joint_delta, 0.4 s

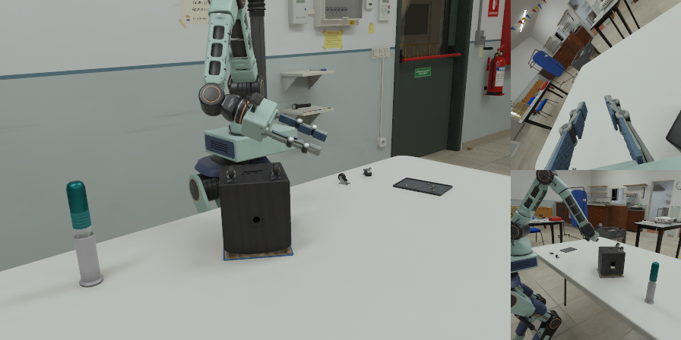R joints 45 29 -1 118 79 71 -113, 516 -136 973, 69 61 -38, 42 -77 -48, 40. Torso joints 279. Base. Camera 1296 -863 1216, -79 55 -28, 58 81 -5

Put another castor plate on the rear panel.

R420466509489377485676500 B500500500
